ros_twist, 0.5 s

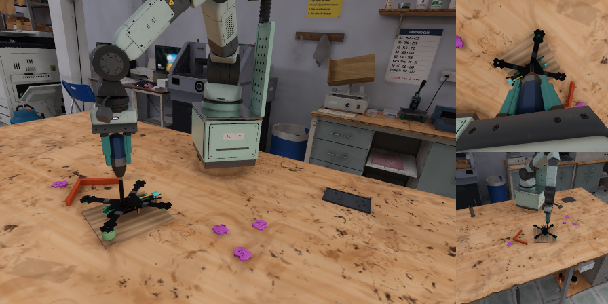R 352 306 947, 0 0 -100, 100 8 0, 34. Camera 286 953 1220, -29 -88 -37, -96 29 7

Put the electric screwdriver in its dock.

twist: {linear: {x: 0.034, y: -0.035, z: 0.000}, angular: {x: 0.26, y: 0.25, z: 0.01}}
gripper: {position: 0.000}
